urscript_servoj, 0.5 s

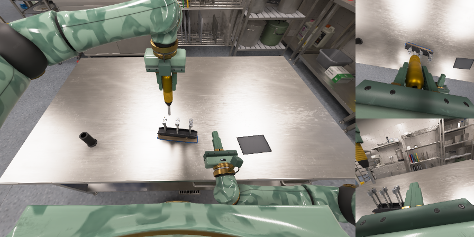R joints 25 41 -91 115 -41 -99 136, 379 -146 946, 100 5 0, 5 -100 0, 0. L joints 95 15 -87 85 128 -115 107, 480 35 1104, 1 1 -100, -2 -100 -1, 33. Torso joints 405. Base. Head 0 55. Camera 116 0 1432, 57 0 -82, 0 -100 0
servoj([0.4347, 0.7206, -1.5851, 2.0060, -0.7205, -1.7208, 2.3707]) # right
rq_move(255) # right
servoj([1.6660, 0.2632, -1.5163, 1.4895, 2.2406, -2.0071, 1.8729]) # left
rq_move(178) # left
set_torso([0.405])
set_base([0.000, 0.000, 0.0000])
set_head([-0.0003, 0.9584])

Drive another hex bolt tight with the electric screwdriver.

servoj([0.4370, 0.7245, -1.5834, 2.0201, -0.7164, -1.7238, 2.3616]) # right
servoj([1.6453, 0.3262, -1.5074, 1.5320, 2.2207, -2.0086, 1.8935]) # left
rq_move(200) # left
set_torso([0.402])
set_base([0.000, 0.000, -0.0005])
